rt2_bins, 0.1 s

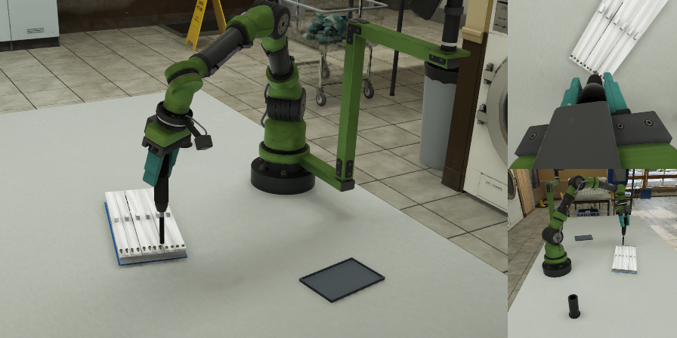R 442 218 953, 15 -26 -95, -86 -50 0, 36. Camera 950 1445 1538, -47 -79 -40, -87 50 3

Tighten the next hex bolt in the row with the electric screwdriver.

0 130 127 128 128 128 128 255
